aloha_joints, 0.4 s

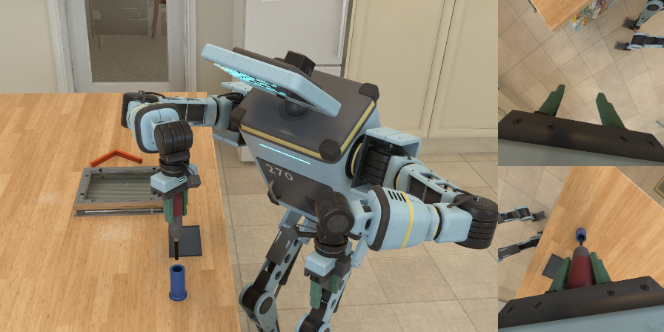R joints 134 20 -85 87 -77 100 -21, 521 -70 258, 0 0 -100, 100 0 0, 34. L joints 136 63 -94 111 -80 96 -43, 470 329 202, 0 0 -100, -100 0 0, 60. Torso joints 356. Base. Camera 1345 786 1043, -69 -54 -48, -63 78 4
[2.369, 1.100, -1.642, 1.930, -1.398, 1.679, -0.743, 0.54, 2.344, 0.354, -1.484, 1.525, -1.350, 1.751, -0.368, 0.31, 0.356, 0.000, 0.000, 0.000]

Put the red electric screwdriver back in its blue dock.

[2.369, 1.101, -1.642, 1.931, -1.398, 1.679, -0.743, 0.54, 2.322, 0.360, -1.494, 1.545, -1.368, 1.730, -0.359, 0.22, 0.356, 0.000, 0.000, 0.000]
